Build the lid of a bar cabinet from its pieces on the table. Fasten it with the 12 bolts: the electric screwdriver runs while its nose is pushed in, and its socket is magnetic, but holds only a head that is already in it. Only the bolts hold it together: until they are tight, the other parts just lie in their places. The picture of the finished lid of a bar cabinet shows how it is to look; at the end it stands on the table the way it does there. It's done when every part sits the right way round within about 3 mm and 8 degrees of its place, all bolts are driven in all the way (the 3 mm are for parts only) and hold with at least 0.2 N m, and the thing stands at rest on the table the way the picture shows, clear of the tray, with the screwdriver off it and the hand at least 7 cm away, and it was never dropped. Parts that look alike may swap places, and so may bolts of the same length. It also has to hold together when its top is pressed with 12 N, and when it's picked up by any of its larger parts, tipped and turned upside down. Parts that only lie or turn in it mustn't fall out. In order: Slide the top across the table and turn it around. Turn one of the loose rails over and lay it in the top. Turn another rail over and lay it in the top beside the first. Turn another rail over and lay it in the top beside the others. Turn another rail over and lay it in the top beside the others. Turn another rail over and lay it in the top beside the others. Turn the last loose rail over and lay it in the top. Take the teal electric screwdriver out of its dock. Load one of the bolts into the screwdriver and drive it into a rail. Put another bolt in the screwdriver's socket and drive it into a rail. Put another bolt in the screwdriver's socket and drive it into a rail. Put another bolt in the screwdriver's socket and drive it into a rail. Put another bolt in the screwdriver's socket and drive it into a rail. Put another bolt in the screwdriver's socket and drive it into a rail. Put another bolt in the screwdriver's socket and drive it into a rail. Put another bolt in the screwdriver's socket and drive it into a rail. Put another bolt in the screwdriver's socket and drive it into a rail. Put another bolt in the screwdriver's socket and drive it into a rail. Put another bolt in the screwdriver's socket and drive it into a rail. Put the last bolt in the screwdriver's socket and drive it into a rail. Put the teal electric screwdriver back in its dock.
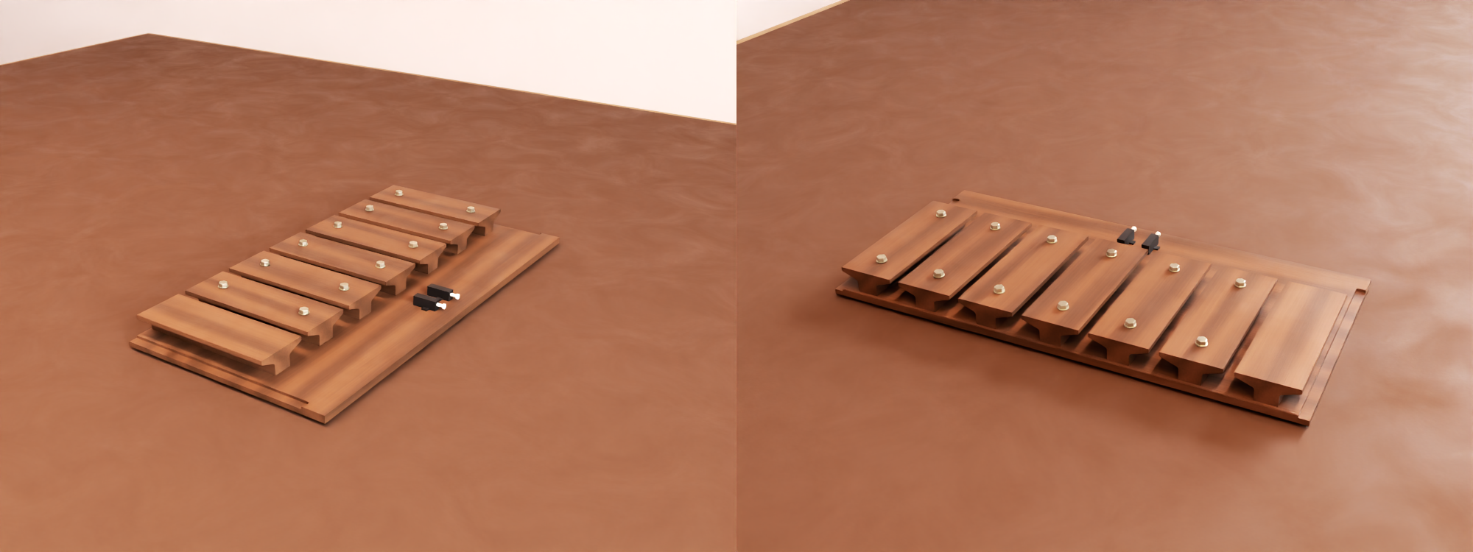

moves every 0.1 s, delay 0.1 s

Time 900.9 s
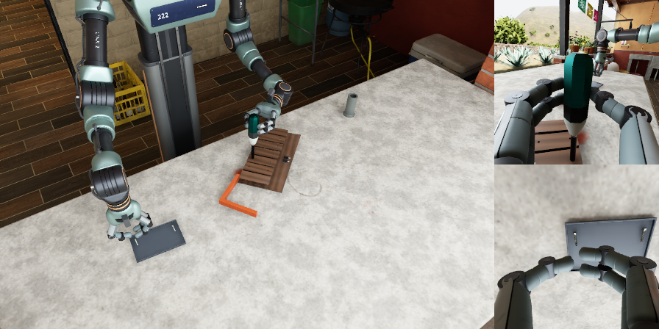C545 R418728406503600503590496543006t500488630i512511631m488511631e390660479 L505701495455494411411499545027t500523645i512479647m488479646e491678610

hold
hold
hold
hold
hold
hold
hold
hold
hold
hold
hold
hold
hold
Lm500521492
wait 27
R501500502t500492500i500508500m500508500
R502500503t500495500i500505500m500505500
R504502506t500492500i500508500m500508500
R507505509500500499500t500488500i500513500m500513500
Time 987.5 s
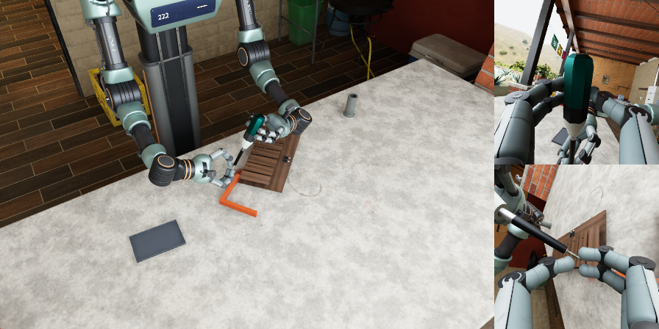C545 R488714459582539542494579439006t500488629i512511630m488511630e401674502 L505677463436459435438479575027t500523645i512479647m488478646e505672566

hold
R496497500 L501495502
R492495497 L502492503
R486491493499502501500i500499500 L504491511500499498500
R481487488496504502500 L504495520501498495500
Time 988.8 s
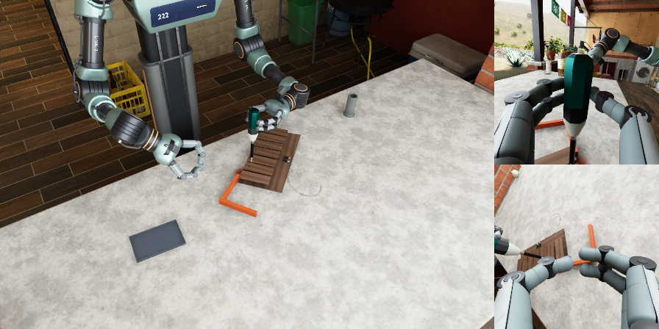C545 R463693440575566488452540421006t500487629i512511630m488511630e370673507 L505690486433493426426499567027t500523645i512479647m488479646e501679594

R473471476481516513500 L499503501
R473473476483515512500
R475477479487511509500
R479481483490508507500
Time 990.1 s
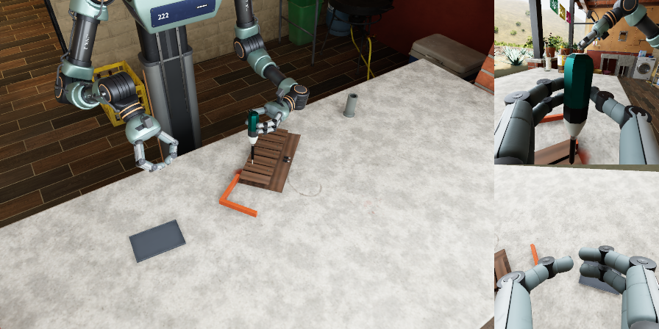C545 R446677424550569448427501432006t500487629i512511630m488511630e363669503 L505692486433493426426500567027t500523645i512479647m488479646e501679594

hold
hold
hold
hold
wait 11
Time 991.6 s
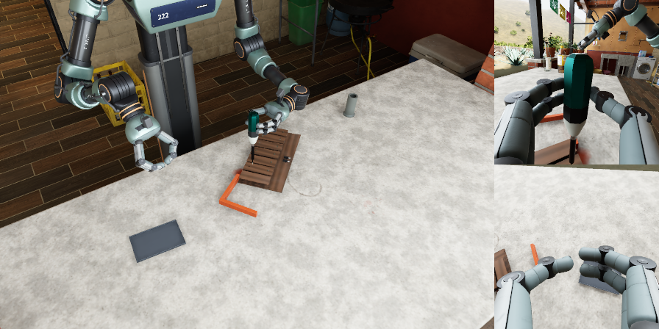C545 R446677424550569448427501432006t500487629i512511630m488511630e363669503 L505692486433493426426500567027t500523645i512479647m488479646e501679594

hold
hold
hold
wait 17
L499499501
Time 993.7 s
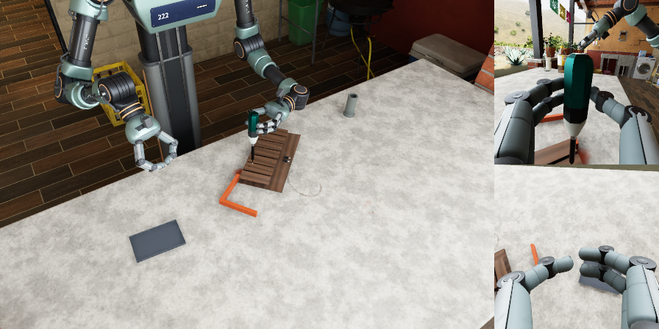C545 R446677424550569448427501432006t500487629i512511630m488511630e363669503 L505692486433493426426500567027t500523645i512479647m488479646e501679594

L497499501
L496500501
L495500501
L495501500
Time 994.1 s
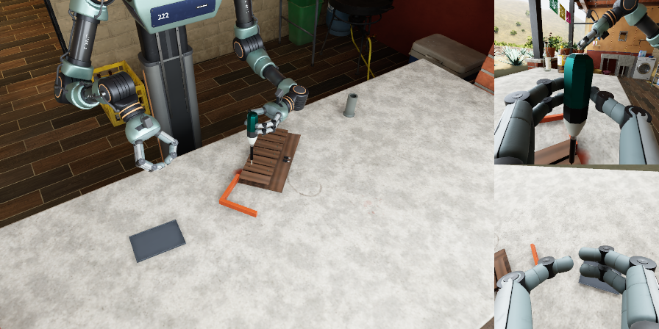C545 R446677424550569448427501432006t500487629i512511630m488511630e363669503 L504692486433493426426500567027t500523645i512479647m488479646e500679594

L495501500
L496500500
L497500500
L499502500
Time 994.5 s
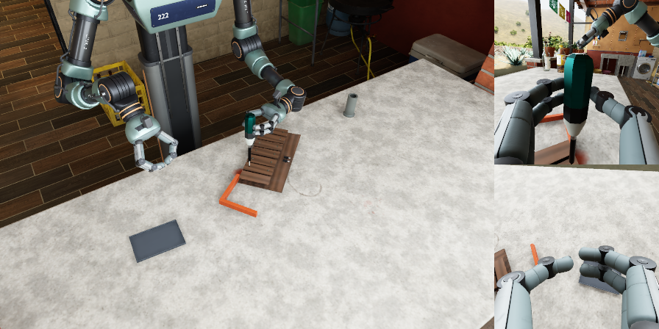C545 R446677424550569448427501432006t500487629i512511630m488511630e363669503 L503693486433493426426500567027t500523645i512479647m488479646e499679594

L500503501
L500503501
L500504501
L500504501
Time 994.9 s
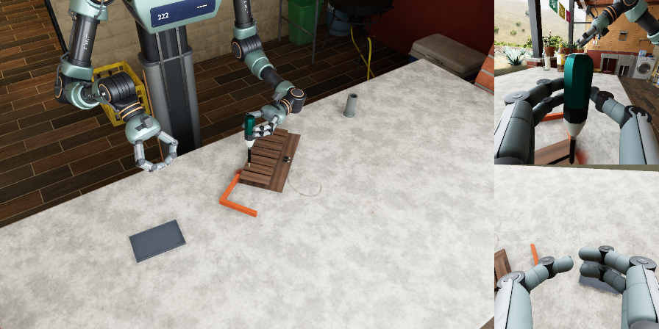C545 R446677424550569448427501432006t500487629i512511630m488511630e363669503 L502695485433493426426500567027t500523645i512479647m488479646e499679593

L500504501
L500504501
L500504502
L500504502
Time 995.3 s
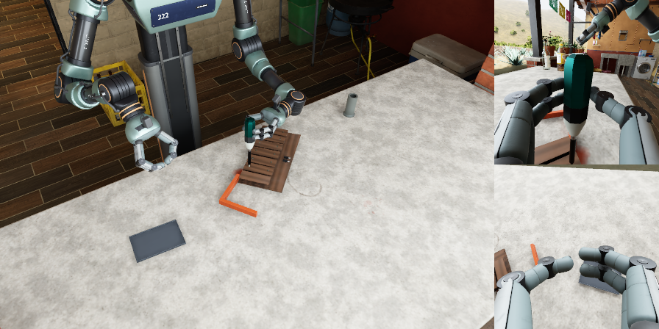C545 R446677424550569448427501432006t500487629i512511630m488511630e363669503 L503697485433493426426500567027t500523645i512479647m488479646e499679592

L500503501
hold
L499498502
hold
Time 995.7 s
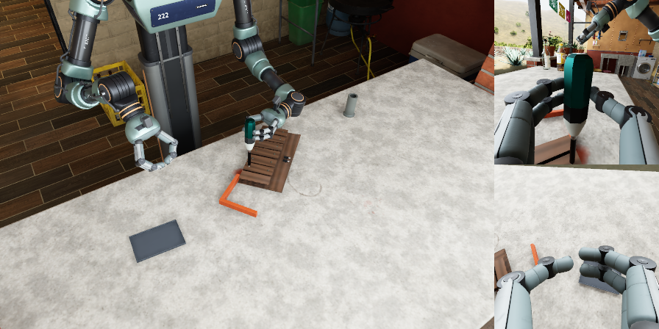C545 R446677424550569448427501432006t500487629i512511630m488511630e363669503 L502698486433493426426500567027t500523645i512479647m488479646e500679592

L500498501
hold
hold
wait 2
L500499501
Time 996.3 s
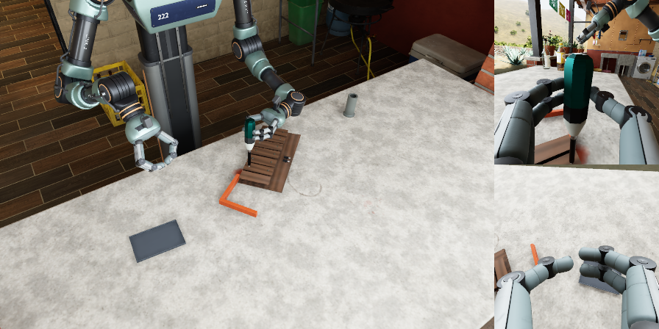C545 R446677424550569448427501432006t500487629i512511630m488511630e363669503 L503698486433493426426500567027t500523645i512479647m488479646e499679592

L500502501
L500505501
L499506501t500473487
L500505501
hold
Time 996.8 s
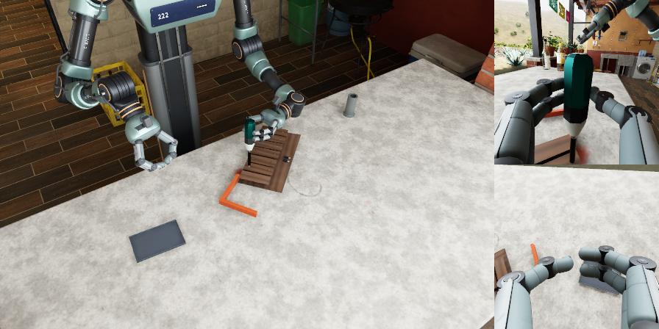C545 R446677424550569448427501432006t500487629i512511630m488511630e363668503 L502699485433493426426500567027t500523645i512479647m488479646e500679591

L501504501t500473488
hold
L501505502
L500505503
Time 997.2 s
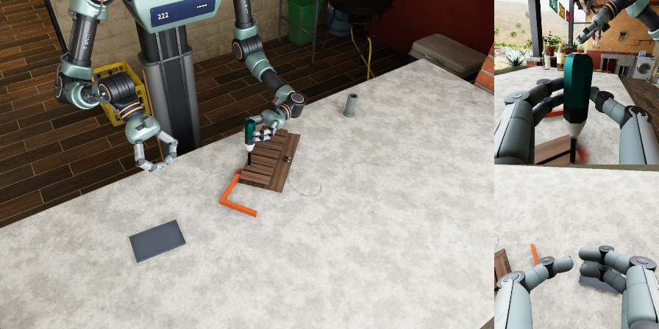C545 R446677424550569448427501432006t500487629i512511630m488511630e363669503 L503699485433492426426500567027t500523645i512479647m488479646e500679591

L500504503
hold
L499504502
L499505502
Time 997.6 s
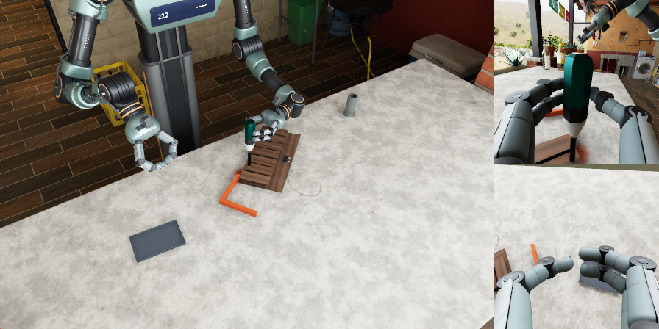C545 R446677424550569448427501432006t500487629i512511630m488511630e363669503 L503699485433492426426500567027t500523645i512479647m488478646e500679591

hold
L499504502
hold
L500505501
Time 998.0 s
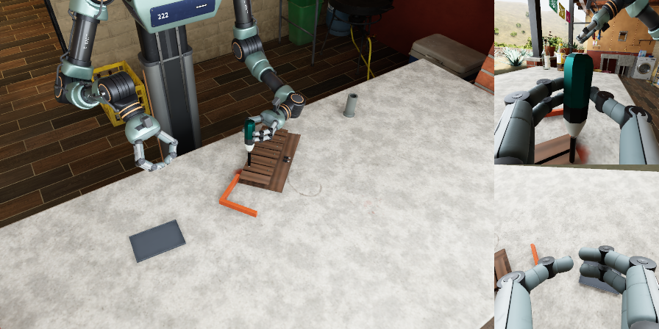C545 R446677424550569448427501432006t500487629i512511630m488511630e363669503 L502699485433492426426500567027t500523645i512479647m488478646e500679591

hold
hold
L501504501
L501505501
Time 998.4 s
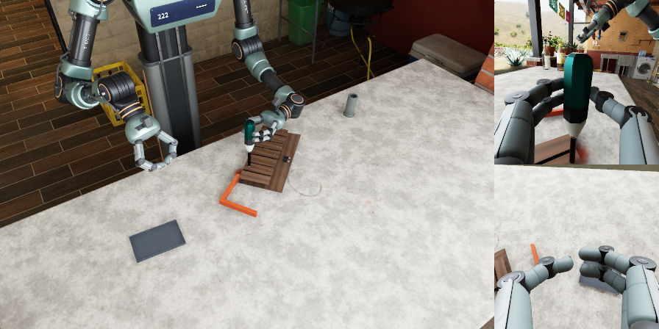C545 R446677424550569448427501432006t500487629i512511630m488511630e363669503 L502700485433492426426500567027t500523645i512479647m488478646e500679591

L501505502
hold
L500504503
L500504503502500499500
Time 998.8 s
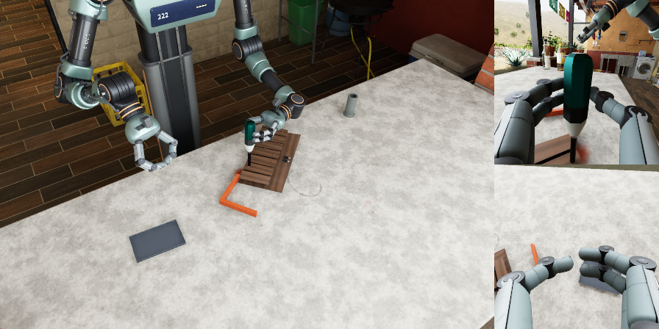C545 R446677424550569448427501432006t500487629i512511630m488511630e363669503 L502700485433492426426500567027t500523645i512479647m488479646e500679591

hold
L500505502
hold
L500505502502500499500
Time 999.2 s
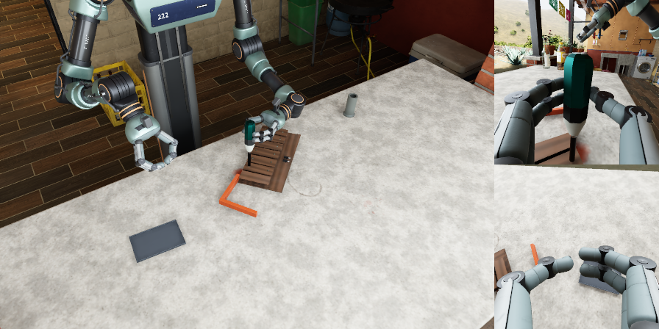C545 R446677424550569448427501432006t500487629i512511630m488511630e363669503 L502700485433493426426500567027t500523645i512479647m488478646e500679591

hold
hold
L500505502502500499500
hold
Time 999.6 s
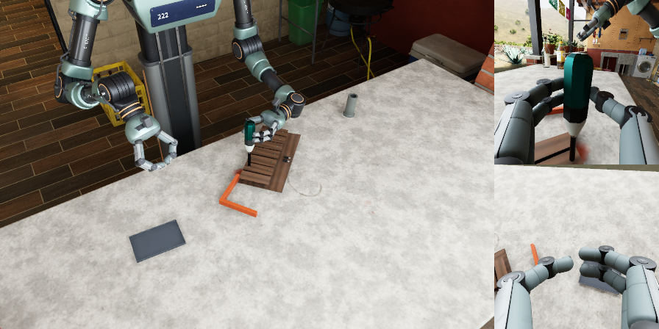C545 R446677424550569448427501432006t500487629i512511630m488511630e363669503 L502700485433494426426500567027t500523645i512479647m488478646e500679591

hold
L500505503502500499500
hold
hold
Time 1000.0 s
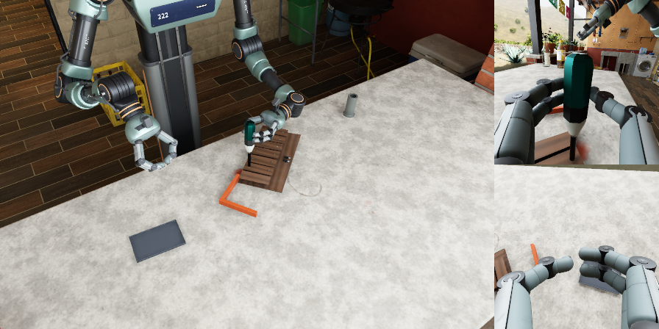C545 R446677424550569448427501432006t500487629i512511630m488511630e363669503 L502700485433496426426499567027t500523645i512479647m488478646e500679591

L500505502502500499500
hold
hold
L500505503501500499500
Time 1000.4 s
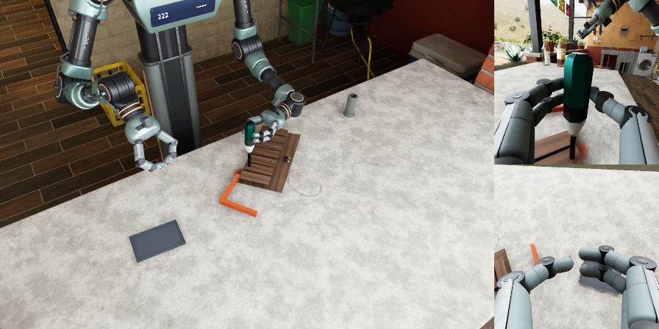C545 R446677424550569448427501432006t500487629i512511630m488511630e363669503 L502700485433497426426499567027t500523645i512479647m488478646e500679591

hold
hold
hold
L500505503
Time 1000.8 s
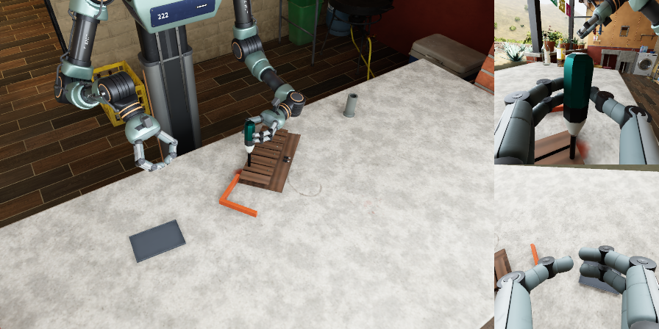C545 R446677424550569448427501432006t500487629i512511630m488511630e363669503 L502700485433497426426500567027t500523645i512479647m488478646e500679592

hold
hold
L501505502
hold
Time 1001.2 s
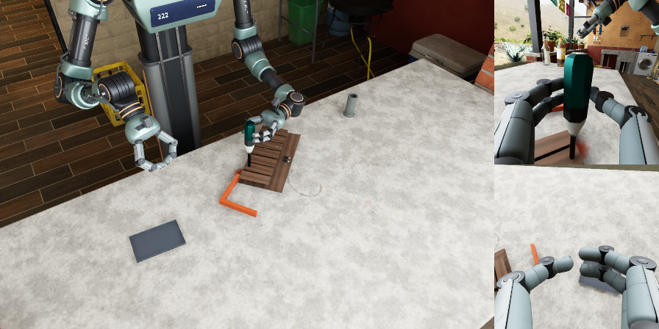C545 R446677424550569448427501432006t500487629i512511630m488511630e363669503 L502701485433497426426500567027t500523645i512479647m488478646e500679591

L500505502
L500505503
hold
hold
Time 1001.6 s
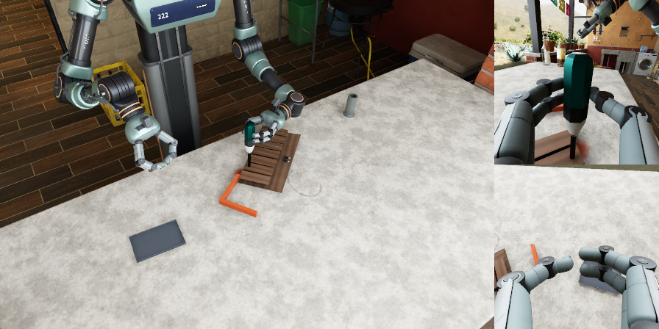C545 R446677424550569448427501432006t500487629i512511630m488511630e363669503 L502701485433497426426500567027t500523645i512479646m488479646e500679591

Li500521493m500519494
L500505503t500471486
Lt500472487m500520492
Lt500473488i500523491m500521492
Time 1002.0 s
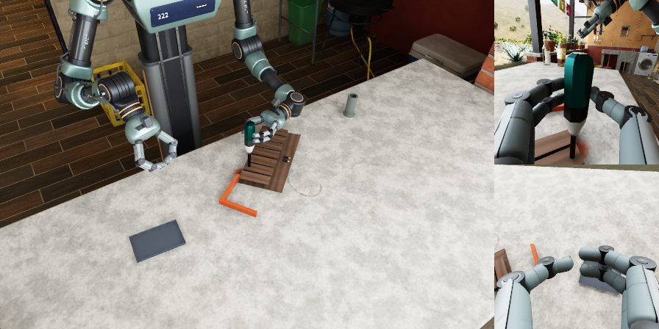C545 R446677424550569448427501432006t500487629i512511630m488511630e363669503 L503701485433497426426500567027t500523645i512479647m488478646e500679591

hold
hold
hold
hold
hold
hold
hold
hold
hold
hold
hold
hold
hold
hold
hold
hold
hold
hold
hold
Lm500522491
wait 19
Li500524490
hold
L500502502
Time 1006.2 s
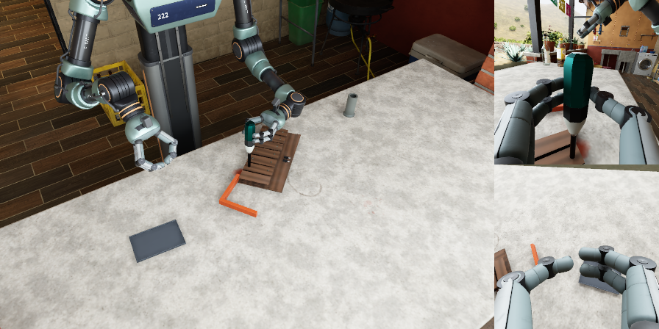C545 R446677424550569448427501432006t500487629i512511630m488511630e363669503 L503701485433497426426500567027t500523645i512479647m488478646e500679591

L500499502
L501498499504500501500
L504498495507500503500
L508499489510500506500t500474489
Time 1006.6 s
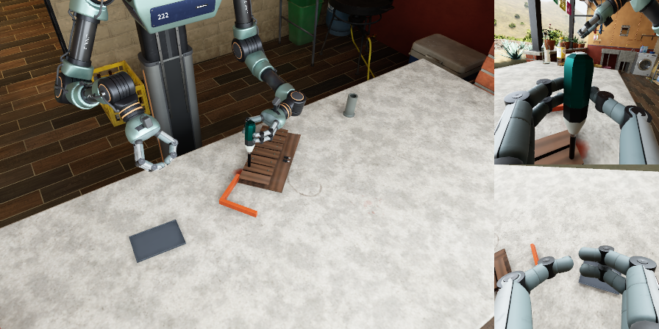C545 R446677424550569448427501432006t500487629i512511630m488511630e363669503 L503700484433499426426495567027t500523645i512479647m488478646e500679591

L511500485513500508500
L512501483515500509500i500523491
L512502482516500510500
L512504484515500510500
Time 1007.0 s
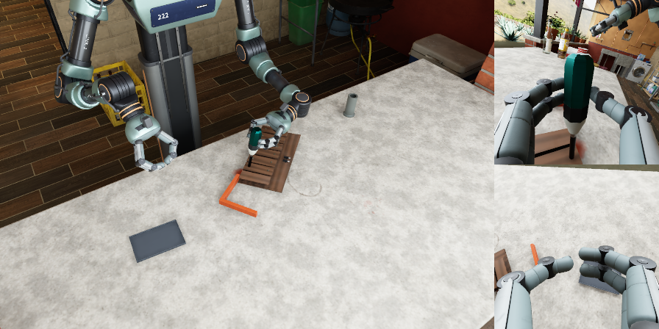C545 R446677424550569448427501432006t500487629i512511630m488511630e363669503 L508701477432505427428472564027t500523645i512479647m488478646e505678584

L511503486514500509500
L508501491510500506500
L504497496
L501493500
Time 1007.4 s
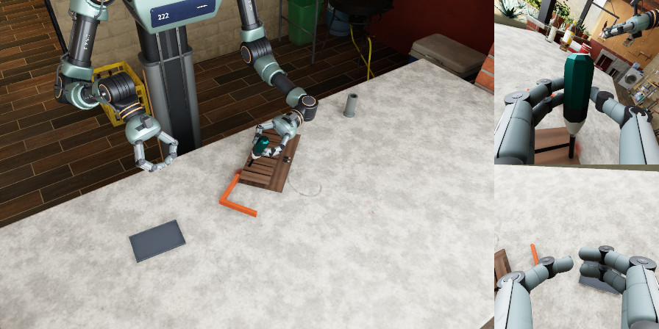C545 R446677424550569448427501432006t500487629i512511630m488511630e363668503 L511702472432509428432457559027t500523645i512479647m488478646e508676578

L500489501500499500500
L499488501
L500486501500500500500
L500486500
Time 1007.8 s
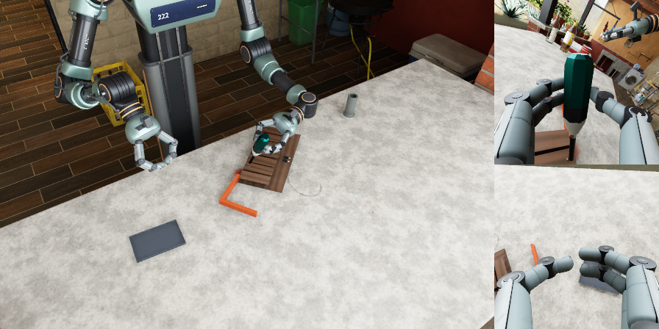C545 R446677424550569448427501432006t500487629i512511630m488511630e362668503 L511698472432510427431457558027t500523645i512479647m488478646e507676579

L501485502
L504483508499500500500
L511480517498500499500
L520479530496500498500
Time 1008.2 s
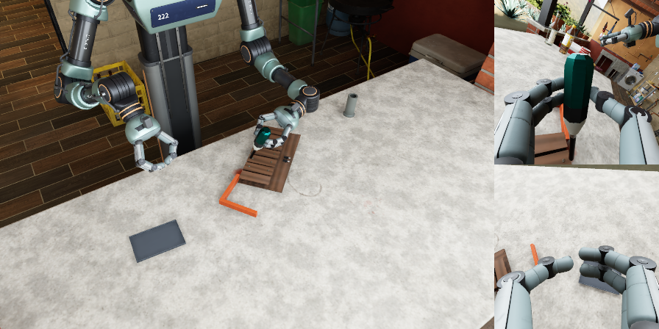C545 R446677424550569448427501432006t500487629i512511630m488511630e363668503 L512692474432509427431458559027t500523645i512479647m488478646e508677581

L527482540494501497500
L529486545493501496500
L529489545492500495500
L529490543492500495500
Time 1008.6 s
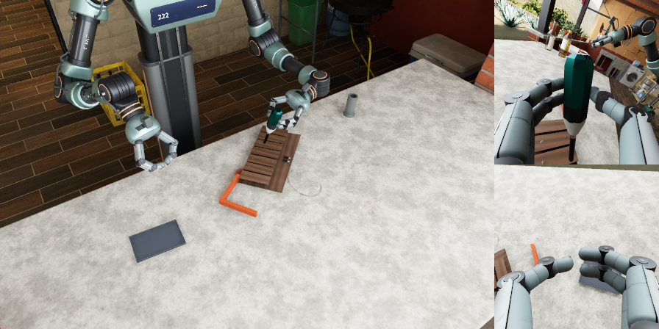C545 R446677424550569448427501431006t500487629i512511630m488511630e362668503 L525685492432507427429468563027t500523645i512479647m488478646e519675599

L531489543491500494500
L531488544491500494500
L529488544491500495500
L528487545491501495500
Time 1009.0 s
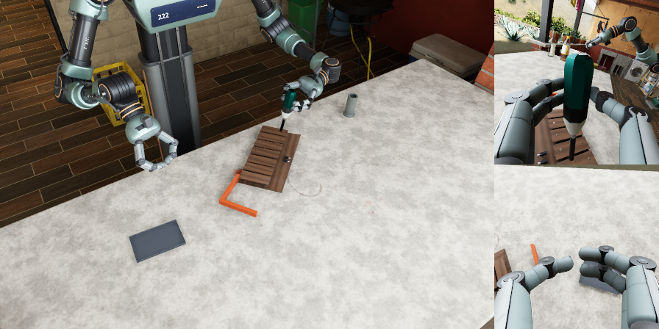C545 R446677424550569448427501431006t500487629i512511630m488511630e362668503 L536682507433504426427480565027t500523645i512479647m488478646e527670612

L527486544491500495500
L527487542492500495500
L527489541493500496500
L524490536494500497500
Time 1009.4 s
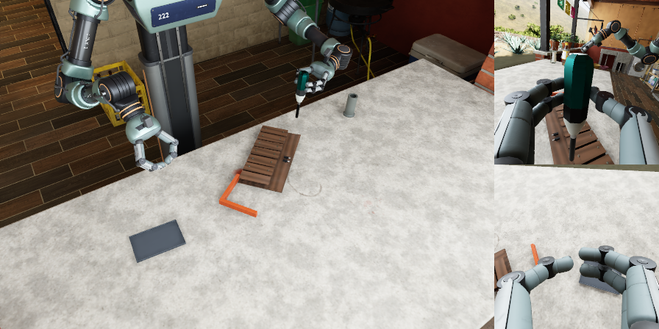C545 R446677424550569448427501431006t500487629i512511630m488511630e363668503 L550676527433500426426494567027t500523645i512479647m488478646e540654629

L519491529496500498500
L512494520497500499500
L506496512
L501498506
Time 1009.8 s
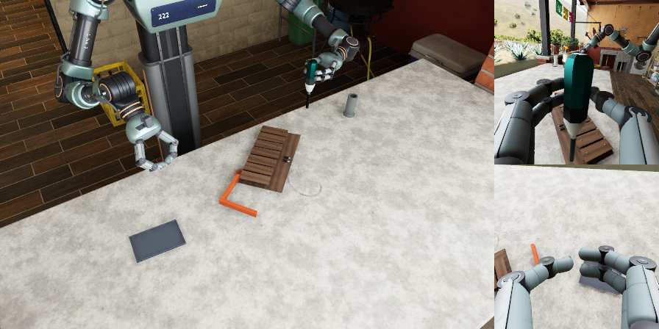C545 R446677424550569448427501432006t500487629i512511630m488511630e363669503 L556674536433498426426499567027t500523645i512479647m488478646e544648634

hold
hold
L499498500
L499498500500500499500
hold
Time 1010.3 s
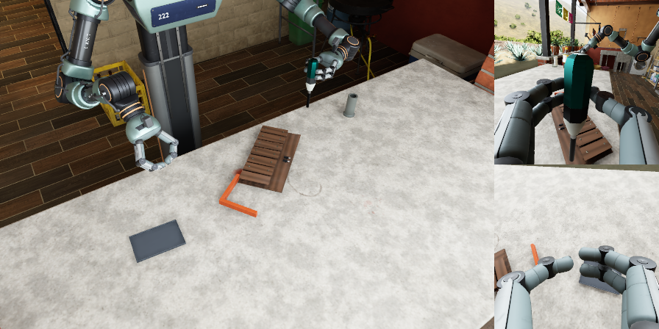C545 R446677424550569448427501432006t500487629i512511630m488511630e363669503 L556674537433499426426499567027t500523645i512479647m488478646e544647634

B500504500
B500513500
B500526500
B500538501
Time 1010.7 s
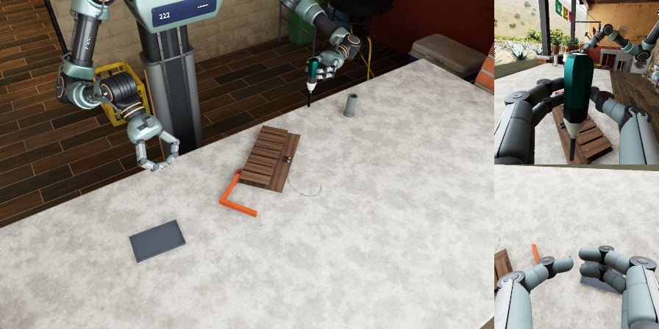C545 R449677426550569448427501431006t500487629i512511630m488511630e367668506 L559674538433499426426500567027t500523645i512479647m488478646e548647637

B500549501
B500558501
B500564501
B500566501
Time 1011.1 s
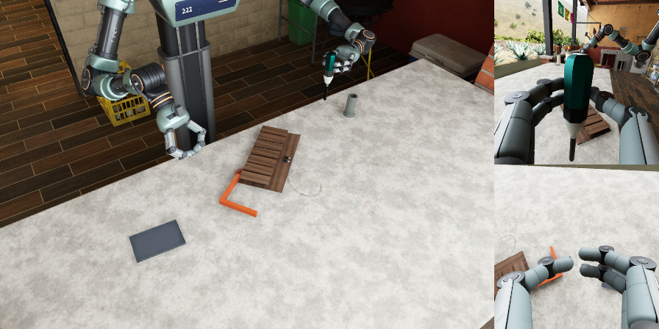C545 R467677437550569448427501431006t500487629i512511630m488511630e381669514 L577674550433499425425499567027t500523645i512479647m488478646e561647646

L498498501 B500567501
B500563501
B500559501
B500551501
